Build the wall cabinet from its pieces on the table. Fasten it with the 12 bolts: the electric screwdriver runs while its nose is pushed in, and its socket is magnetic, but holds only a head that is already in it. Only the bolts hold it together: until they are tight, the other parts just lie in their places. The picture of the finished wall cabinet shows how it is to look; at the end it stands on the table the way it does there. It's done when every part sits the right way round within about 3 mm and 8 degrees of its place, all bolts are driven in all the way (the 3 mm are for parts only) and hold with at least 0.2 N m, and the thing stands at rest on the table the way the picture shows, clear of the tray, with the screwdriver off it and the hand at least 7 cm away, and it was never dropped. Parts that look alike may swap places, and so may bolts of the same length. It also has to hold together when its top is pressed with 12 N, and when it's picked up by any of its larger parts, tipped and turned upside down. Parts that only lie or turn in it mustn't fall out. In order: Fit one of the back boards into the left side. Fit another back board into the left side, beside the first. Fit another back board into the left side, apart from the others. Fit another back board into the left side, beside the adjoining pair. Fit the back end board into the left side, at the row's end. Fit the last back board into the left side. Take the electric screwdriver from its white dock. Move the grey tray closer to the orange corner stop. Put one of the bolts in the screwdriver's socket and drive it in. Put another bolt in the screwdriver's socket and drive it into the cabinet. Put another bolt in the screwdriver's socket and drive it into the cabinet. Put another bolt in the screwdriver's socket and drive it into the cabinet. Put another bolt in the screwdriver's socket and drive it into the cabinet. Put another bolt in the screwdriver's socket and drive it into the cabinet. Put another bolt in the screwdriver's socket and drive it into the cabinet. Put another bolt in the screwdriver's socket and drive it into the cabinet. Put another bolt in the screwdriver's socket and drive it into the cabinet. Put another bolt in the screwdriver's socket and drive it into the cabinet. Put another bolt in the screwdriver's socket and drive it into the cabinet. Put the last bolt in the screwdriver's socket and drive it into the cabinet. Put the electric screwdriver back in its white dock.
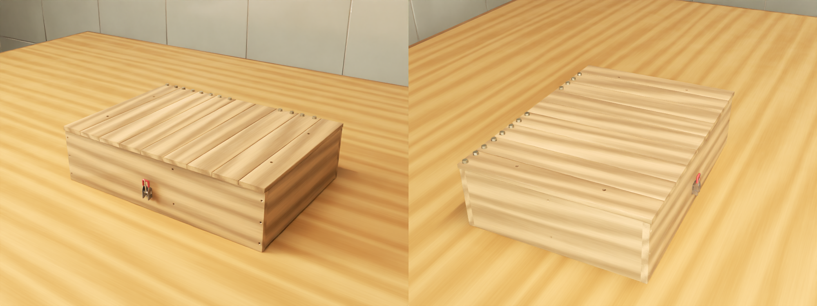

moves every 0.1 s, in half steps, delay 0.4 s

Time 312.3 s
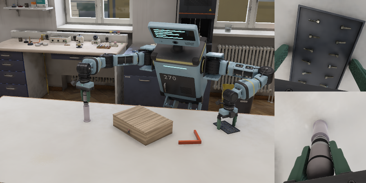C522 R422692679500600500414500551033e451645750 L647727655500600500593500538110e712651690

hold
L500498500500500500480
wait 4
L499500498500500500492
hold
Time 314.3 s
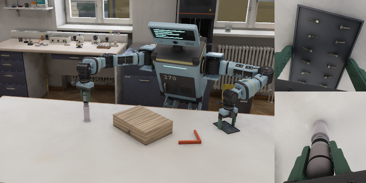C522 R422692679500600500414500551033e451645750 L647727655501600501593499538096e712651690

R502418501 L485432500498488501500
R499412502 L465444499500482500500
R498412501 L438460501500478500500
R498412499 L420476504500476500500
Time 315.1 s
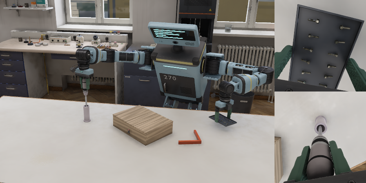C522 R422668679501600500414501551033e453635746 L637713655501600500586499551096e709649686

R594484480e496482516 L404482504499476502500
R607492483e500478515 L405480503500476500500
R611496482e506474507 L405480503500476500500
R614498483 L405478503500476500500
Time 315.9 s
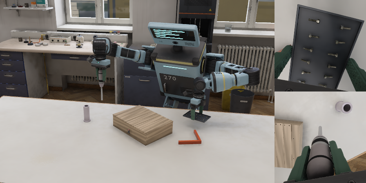C522 R452653672500600500414500551033e457623745 L596708657501600501561499579096e674641656

R615494481 L471490500499492502500e472492495
R611498482 L492496500
R610486478
R604494479500502500500
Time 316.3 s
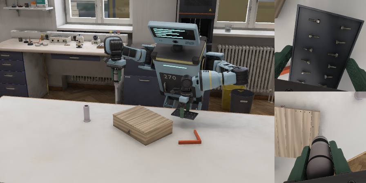C522 R476652667500600500414500551033e462619741 L578705657501600501548499588096e655639650

R588494482
R565496486 L501494502
R538498494
R516498500
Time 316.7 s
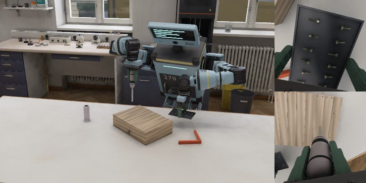C522 R500651662500600500414500551033e470617732 L575705657500600500546500589096e651638649

hold
R500498500
hold
hold
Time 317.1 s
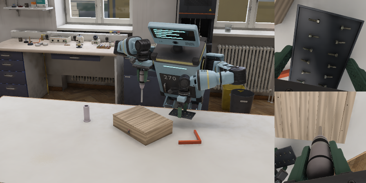C522 R512651659500600500414500552033e478616726 L575705657500600500546500589096e651638649

B502502504
B506509515
B511518528
B515524537
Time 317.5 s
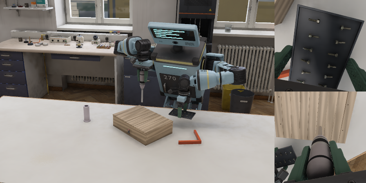C522 R512651659500600500414500552033e478616726 L575705657500600500546500589096e651638649

B516525539
B514520532
B508511519
B504505510
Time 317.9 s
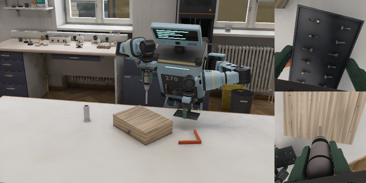C522 R521651650500600500412501547033e483616717 L585704652501600500541500591096e658638648

R494496508 B507508516
B514517529
B519523540
B519524540
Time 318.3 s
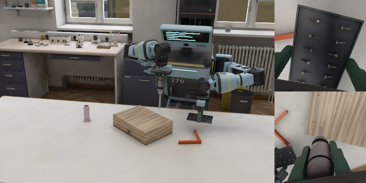C522 R537651636500600500408500539033e494616698 L601705643500600501533499594096e676638646

B514518531
B507509515
hold
hold
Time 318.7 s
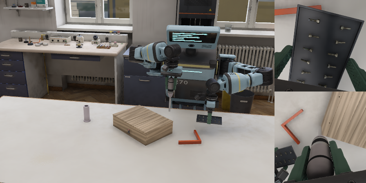C522 R554651623500600500405500530033e504616684 L616705636500600500525500597096e689638646

hold
hold
hold
hold
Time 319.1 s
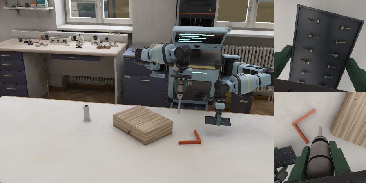C522 R562651619500600500404500527033e512616673 L624705634500600500521500598096e699638646

hold
hold
hold
hold
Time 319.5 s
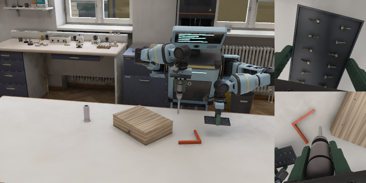C522 R562651619500600500404500527033e512616674 L624705634500600500521500598096e699638646

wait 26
L500494500
L502500491
L503508481
L506520463
L508528448
L511536441
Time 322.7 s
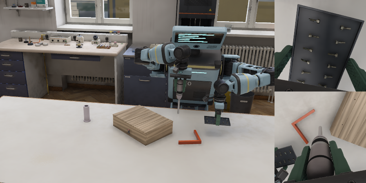C522 R562651619500600500404500527033e512616673 L624705634500600500521500598096e699638646

L511538441
L507536452
L505534465
L501532483
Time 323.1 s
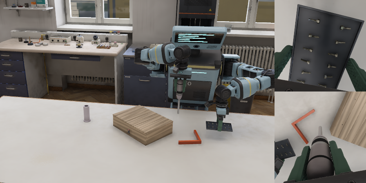C522 R562651619500600500404500527033e512616673 L625711624500600501521499598096e698642645

L501528496
L498520501e493506498
L498510501
L498502501
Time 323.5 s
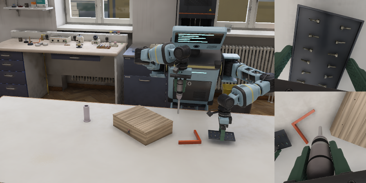C522 R562651619500600500404500527033e512616673 L627720615500600501521499598096e696647644

L499496502
hold
hold
hold
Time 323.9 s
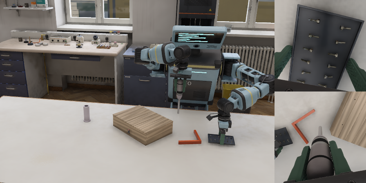C522 R562651619500600500404500527033e512616673 L627725614500600500521500598096e695649644

L500496500
L501498502
L501500502
L499500502
L500500500
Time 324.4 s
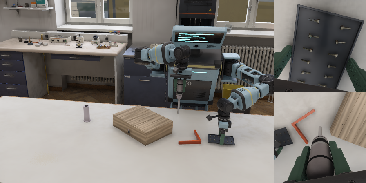C522 R562651619500600500404500527033e512616673 L626725615500600500521500598096e695650644

L500502500
L501502502
L501494502
hold
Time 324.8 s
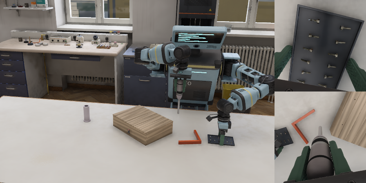C522 R562651619500600500404500527033e512616673 L626727615500600500521500598096e694650644

hold
hold
hold
hold
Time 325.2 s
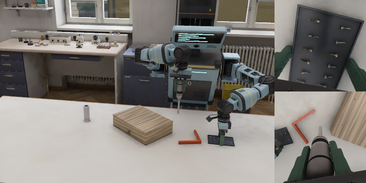C522 R562651619500600500404500527033e512616673 L626727615500600501521499598096e694651644

L500500500500500500514
hold
hold
L501500502
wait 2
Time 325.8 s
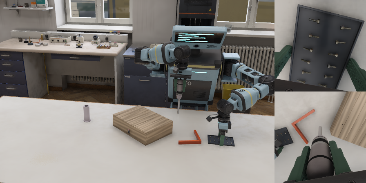C522 R562651619500600500404500527033e512616673 L626727615500600501521499598105e694651644

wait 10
R498496501 L500498500
R497492503 L500494500
R495490505 L498484501
R495492505 L498472499501500504500
R495496505 L496458499501500510500
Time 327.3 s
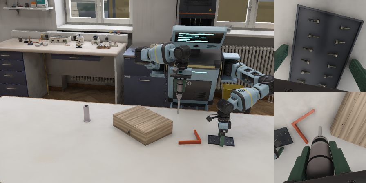C522 R562651619500600500404500527033e512616673 L626727615500600501521499598110e694651644

R499502502 L492444500503500518500
R500506500 L487432504504500522500
L481420505507500525500
R500502500 L478412504505500526500
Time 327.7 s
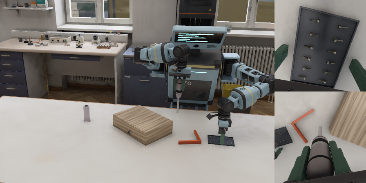C522 R561650620500600500404500527033e511615674 L626723615498600501521499598110e695649644

L480414503505500526500e522476513
L485424504506502523500
L492444502504500515500
L497468503503500510500
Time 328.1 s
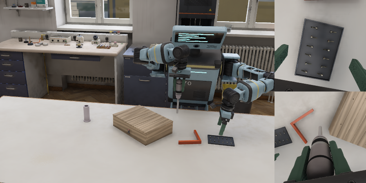C522 R561651620500600500404500527033e510616674 L623707615481598504521500598110e701646647

hold
L498498501
hold
L500500500
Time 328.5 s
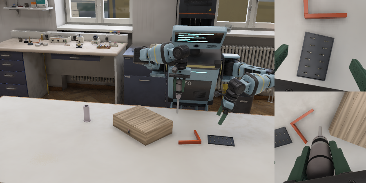C522 R561651620500600500404500527033e510616674 L620692616468594507521500598110e705642649

hold
hold
hold
hold
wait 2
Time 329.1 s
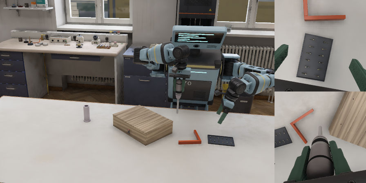C522 R561651620500600500404500527033e510616674 L620692616466594508521499598110e706642649

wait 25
L500504500496508499500
L502514501491520496460
L505528503483538492460
L507542504476560490460
L509552504472578487460e490510493
Re500500500 L509556504470584483460
L511556503474588480460e483512490
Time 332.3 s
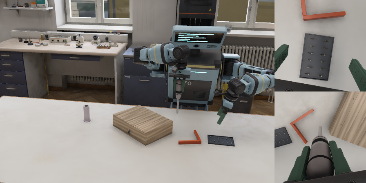C522 R561651620500600500404500527033e510616674 L620694616469595507531504595102e706642649

L511552501478588481460
L512560505481586478472
L508546500484584480500
L507544502489568482500e481504493
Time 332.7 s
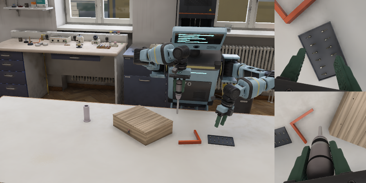C522 R561651620500600500404500527033e510617674 L622704617481598501579515560044e703644648

L504534501492546488500
L502526499496526493500
L500520500
L498508499
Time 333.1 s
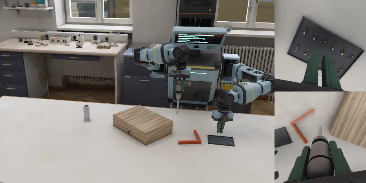C522 R561651620500600500404500527033e510617674 L624716618495600496600505499008e699648645

hold
hold
hold
hold
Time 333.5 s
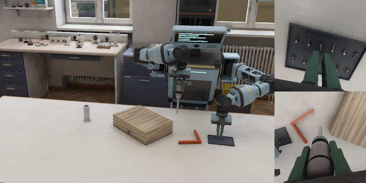C522 R561651620500600500404500527033e510616674 L625721617499600493598500483008e697649645

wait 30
L501506502500498500500
L501522502500492500500
L501528504500492500500
L501520502500496500500
L500510500500498500500
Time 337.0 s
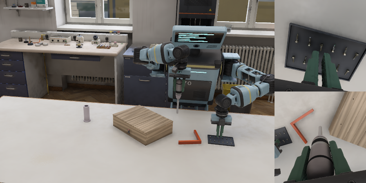C522 R561651620500600500404500527033e510616674 L624722618499600493599500483008e697649645

L500506500
hold
hold
L501504502500500500497
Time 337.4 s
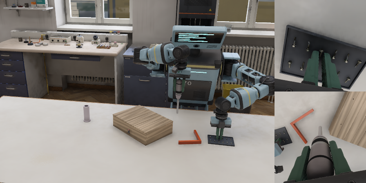C522 R561651620500600500404500527033e510616674 L625726618499600493599500488008e696652644

hold
L501504502500500500497
hold
hold
hold
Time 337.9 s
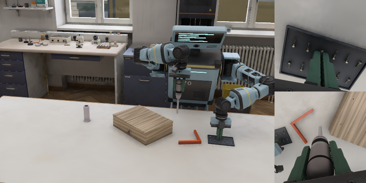C522 R561651620500600500404500527033e510616674 L625726618499600493599500488002e696652644

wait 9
L500500500
L500494500
L496482501504494507500
L488468501509484525500
L467460501517472545500
L437456503531458566500
L409454502544448575500
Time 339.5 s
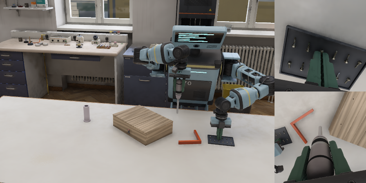C522 R561651620500600500404500527033e510616674 L625726618499600493599500488002e696652644

R500500500 L392452499554446574500e505552509
L383450497560450568500
L382448495567456560500
L386446494571460553500
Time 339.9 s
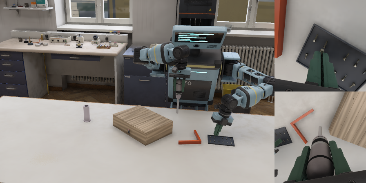C522 R561651620500600500404500527033e510616674 L617718619469595504595531510002e703655648

L390448493572466544500
L395452496574474535500
L402458498574480527500e427538491
L419468500564484520500
